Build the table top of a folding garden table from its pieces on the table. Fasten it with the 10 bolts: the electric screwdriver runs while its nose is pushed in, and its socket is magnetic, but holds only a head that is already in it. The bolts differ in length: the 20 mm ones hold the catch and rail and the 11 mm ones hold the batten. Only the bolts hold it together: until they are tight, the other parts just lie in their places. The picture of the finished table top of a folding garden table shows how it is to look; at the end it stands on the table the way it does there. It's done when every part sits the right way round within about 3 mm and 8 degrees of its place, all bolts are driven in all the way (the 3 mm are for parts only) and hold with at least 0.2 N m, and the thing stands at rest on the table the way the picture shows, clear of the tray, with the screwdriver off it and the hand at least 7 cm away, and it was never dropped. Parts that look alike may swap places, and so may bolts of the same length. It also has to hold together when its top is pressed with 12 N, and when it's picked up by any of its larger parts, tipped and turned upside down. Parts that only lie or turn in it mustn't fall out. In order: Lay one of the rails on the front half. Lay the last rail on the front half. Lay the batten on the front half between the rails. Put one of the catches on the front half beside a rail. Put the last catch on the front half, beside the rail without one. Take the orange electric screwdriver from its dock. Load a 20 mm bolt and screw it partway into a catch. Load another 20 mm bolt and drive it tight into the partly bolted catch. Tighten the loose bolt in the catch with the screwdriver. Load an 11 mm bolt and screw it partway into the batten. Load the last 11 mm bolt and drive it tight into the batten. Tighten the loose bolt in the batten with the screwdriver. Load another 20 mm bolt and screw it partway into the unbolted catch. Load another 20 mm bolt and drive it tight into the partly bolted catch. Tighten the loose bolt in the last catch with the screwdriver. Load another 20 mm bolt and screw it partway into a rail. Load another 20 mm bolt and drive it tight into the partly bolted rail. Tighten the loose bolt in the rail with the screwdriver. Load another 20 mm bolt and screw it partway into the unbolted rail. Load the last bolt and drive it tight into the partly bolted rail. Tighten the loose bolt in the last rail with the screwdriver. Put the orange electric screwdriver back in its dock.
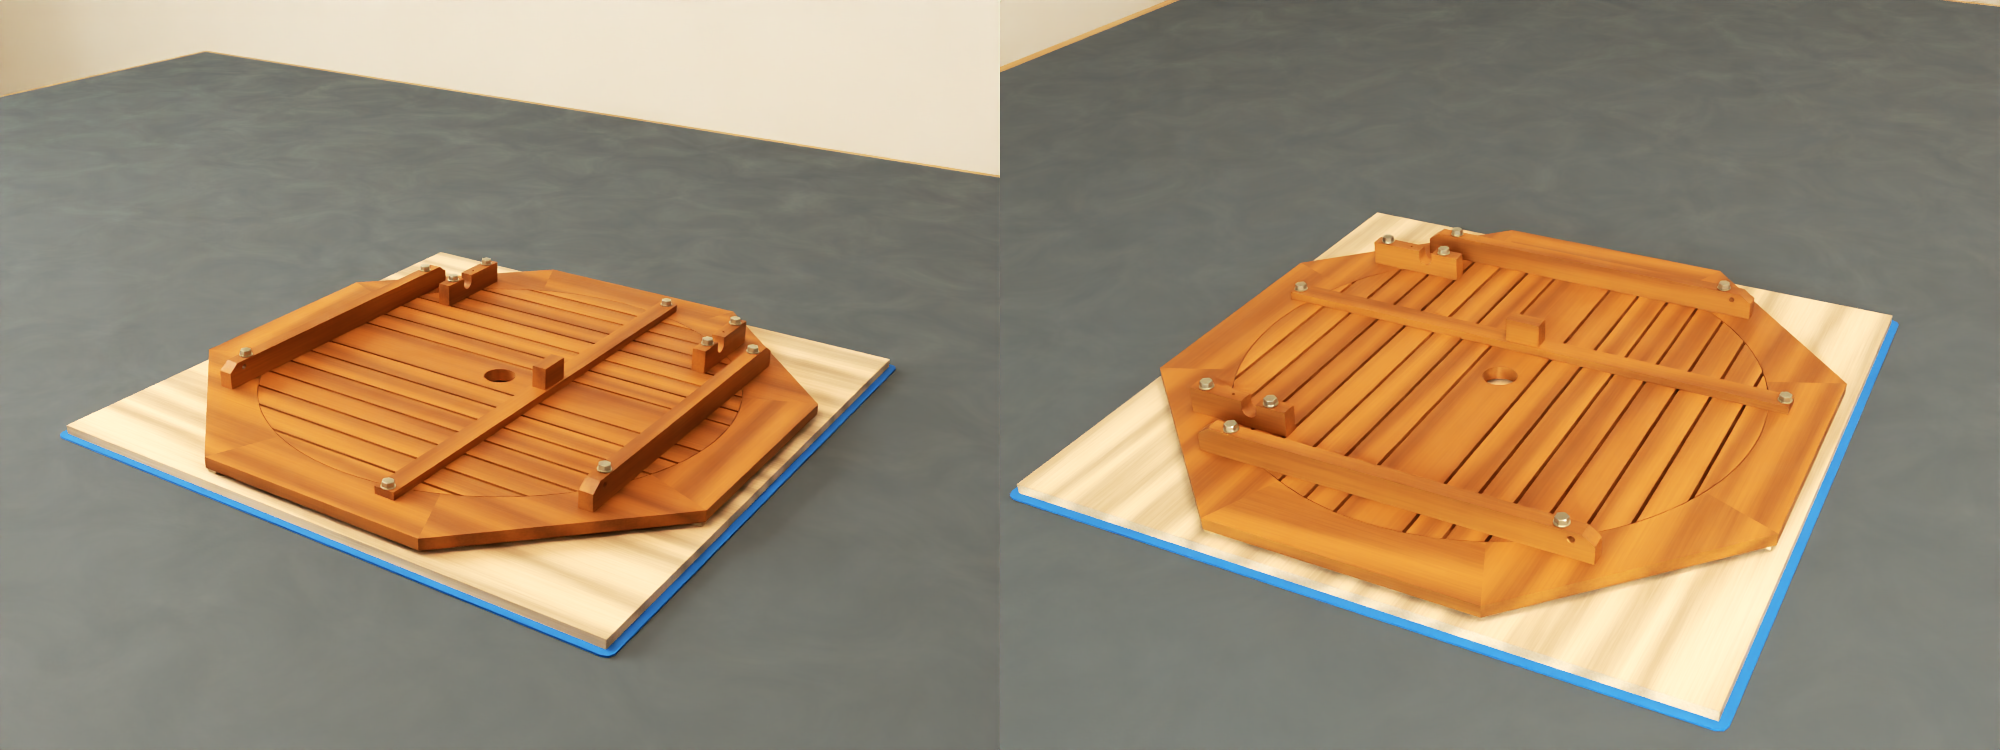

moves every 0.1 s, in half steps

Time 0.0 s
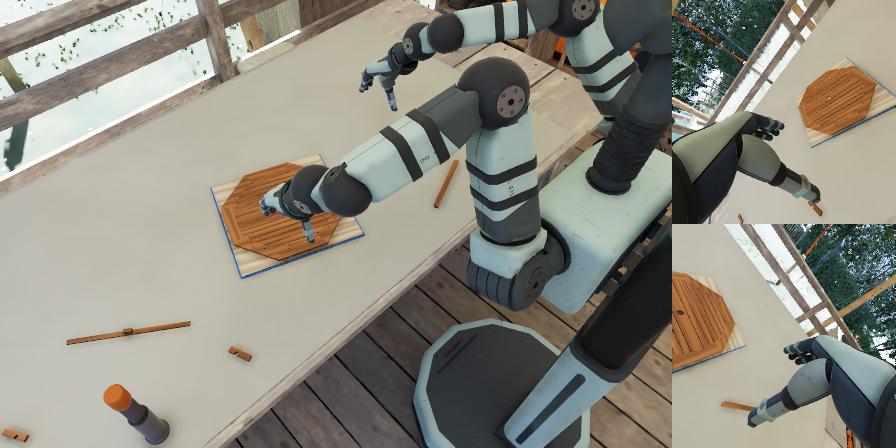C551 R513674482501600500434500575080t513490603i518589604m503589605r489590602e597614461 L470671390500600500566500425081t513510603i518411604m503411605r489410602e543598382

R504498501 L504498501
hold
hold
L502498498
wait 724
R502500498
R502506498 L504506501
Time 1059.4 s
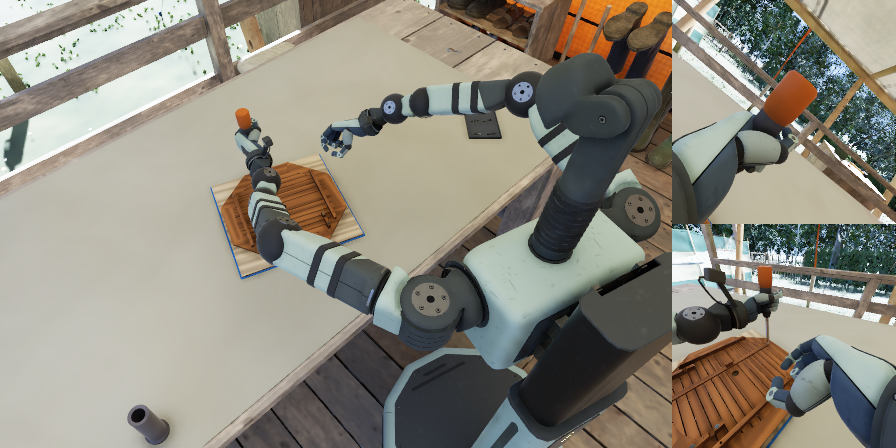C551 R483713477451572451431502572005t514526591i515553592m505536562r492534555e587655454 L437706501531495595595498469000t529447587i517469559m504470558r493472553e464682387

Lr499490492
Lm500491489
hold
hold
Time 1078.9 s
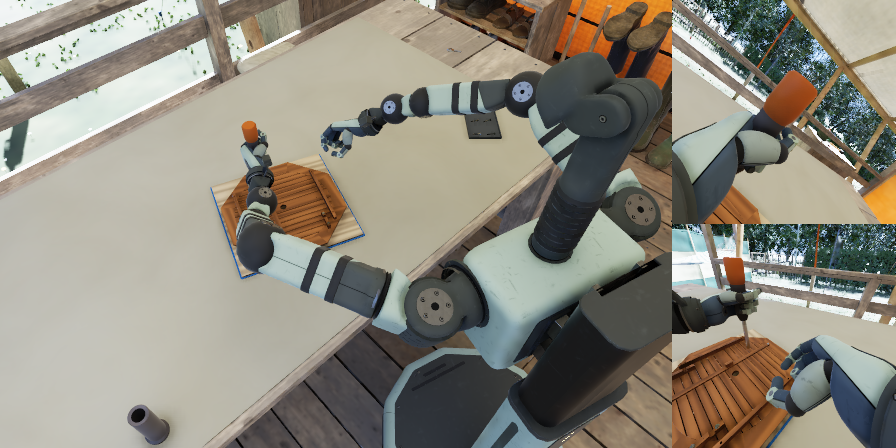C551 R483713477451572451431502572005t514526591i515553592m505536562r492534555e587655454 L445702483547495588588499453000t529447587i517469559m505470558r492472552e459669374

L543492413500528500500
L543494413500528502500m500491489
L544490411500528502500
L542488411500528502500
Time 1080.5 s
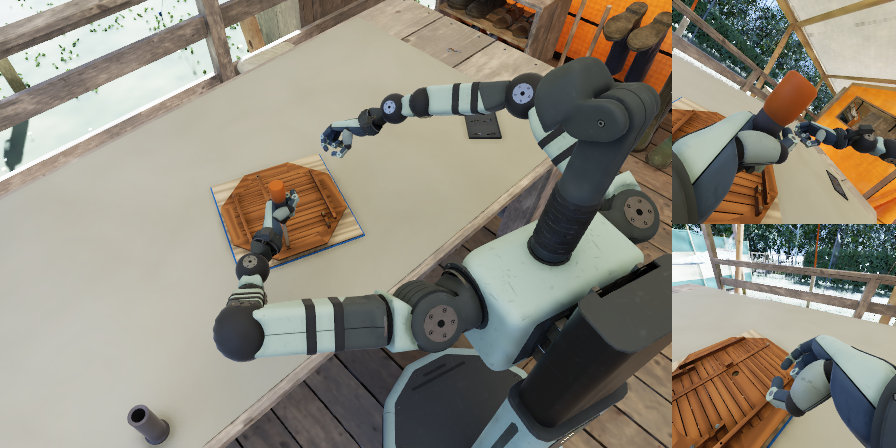C551 R483713477450572451431502572005t514526591i515553592m505536562r492534555e587656454 L469705434585495553553500415000t529447587i517469558m505470558r492472552e454669336

L504498497498500502500
hold
hold
hold
hold
hold
hold
Lm499491489
hold
hold
hold
Lm500491489
hold
hold
Lm501491489
hold
hold
hold
hold
hold
hold
hold
Lm500491490
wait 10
L502498498r499490493
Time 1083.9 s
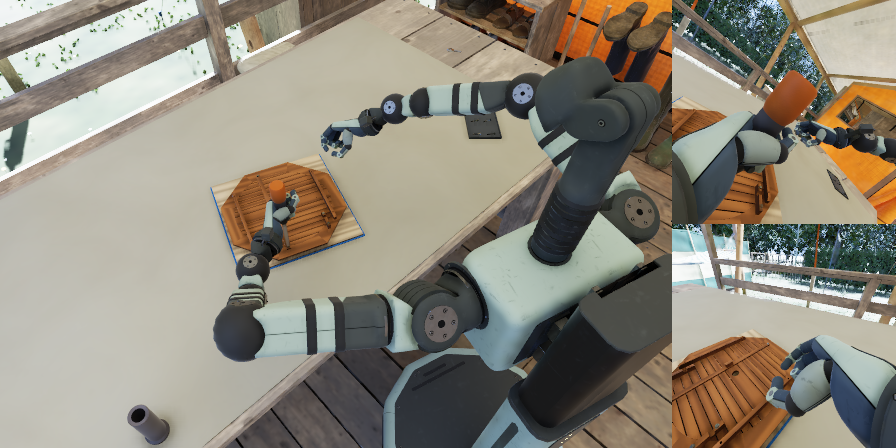C551 R483713477451572451431502572005t514526591i515553592m505536562r492534555e587656454 L469706434585496553553499415000t529447587i517469558m505470558r492472552e455669336

L502502498
L502504496
hold
L504500499
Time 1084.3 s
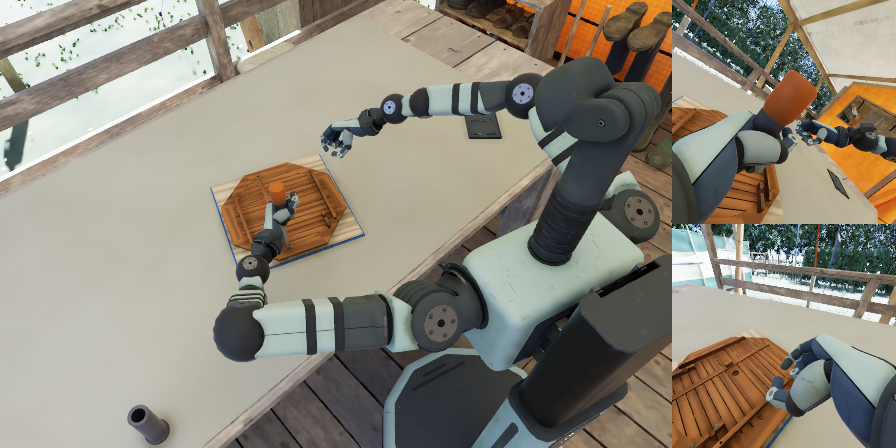C551 R483713477451572451431502572005t514526591i515553592m505536562r492534555e587656454 L469707434585496553553499415000t529447587i517469558m505470558r492472553e454670336

L504500499
hold
L502496498r499490492
hold
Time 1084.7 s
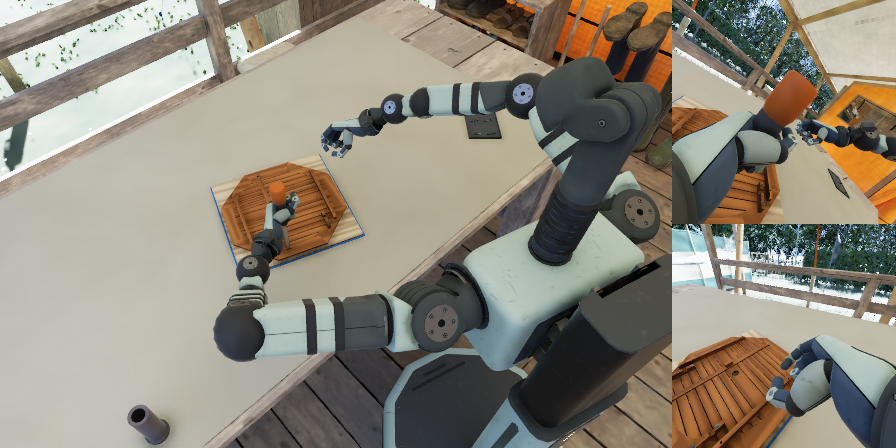C551 R483713477450572451431502572005t514526591i515553592m505536562r492534555e587656454 L469707434585496553553499415000t529447587i517469558m505470558r492472552e454670336

hold
hold
hold
hold
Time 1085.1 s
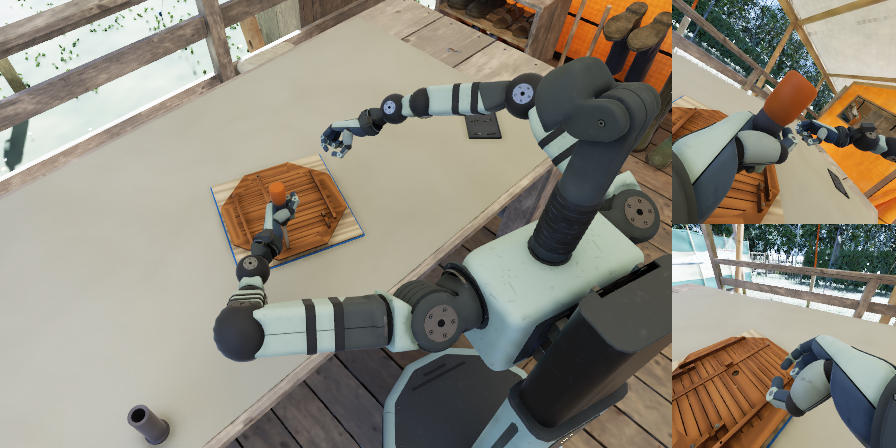C551 R483713477451572451431502572005t514526591i515553592m505536562r492534555e587656454 L469707434585496553553499415000t529447587i517469558m505470558r492472552e454670336

hold
hold
hold
hold
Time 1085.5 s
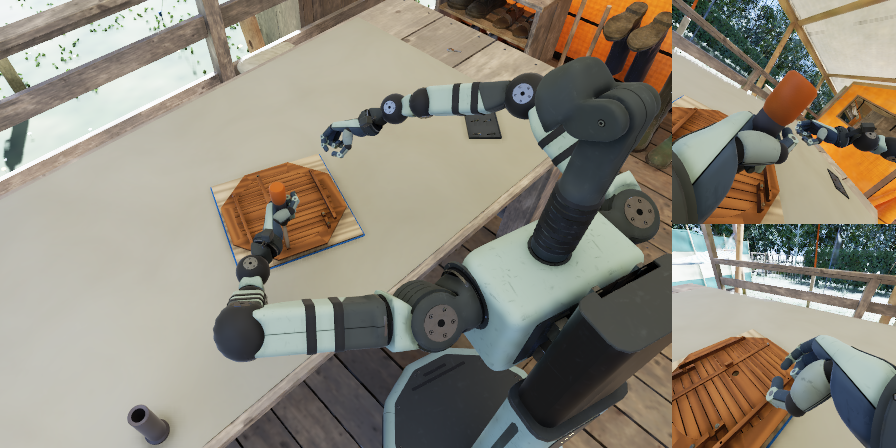C551 R483713477451572451431502572005t514526591i515553592m505536562r492534555e587656454 L469707434585496553553499415000t529447587i517469558m505470558r492472552e454670336

hold
Lm499491489
hold
hold
Lr500490492
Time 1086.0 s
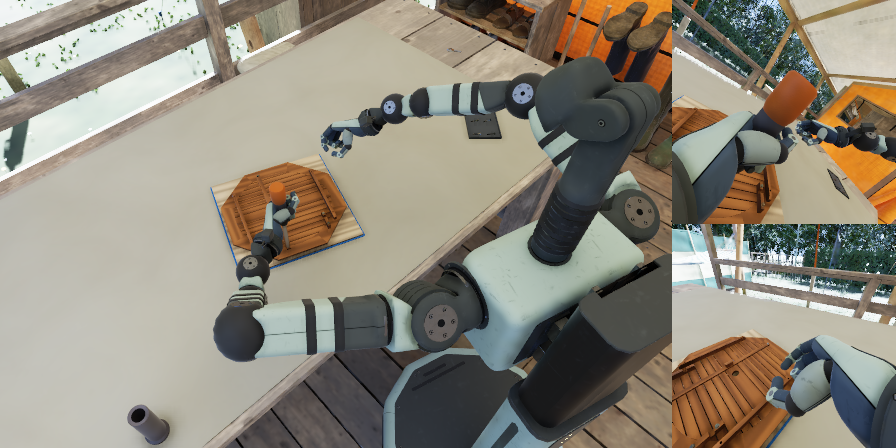C551 R483713477450572451431502572005t514526591i515553592m505536562r492534555e587656454 L469707434585496553553499415000t529447587i517469558m504470558r492472552e454670336

Lm500491489
hold
Lm501491489
hold
Li502492489
hold
hold
hold
hold
hold
Lr499490492
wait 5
Lm500491490
hold
L504498499i501492488
L504502499
L504506499
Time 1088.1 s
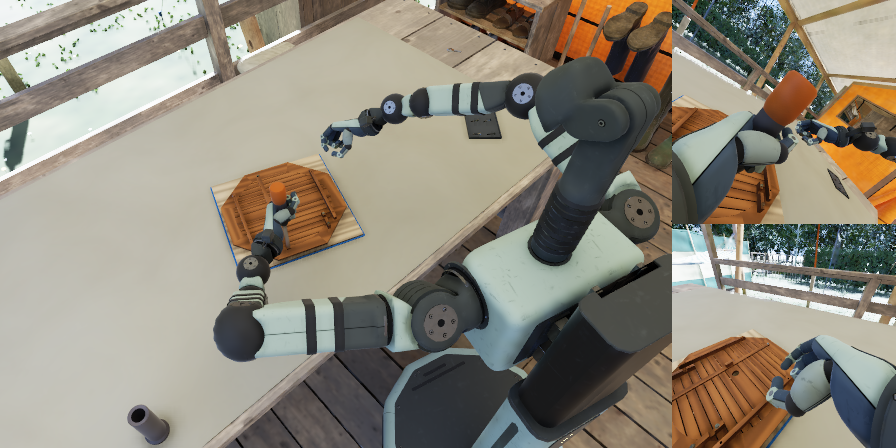C551 R483713477451572451431502572005t514526591i515553592m505536562r492534555e587656454 L469707434585496553553499415000t529447587i517469559m505470558r492472552e454670336

L502510498500500500500
L502508498r498490493
L502506496500500498500
hold
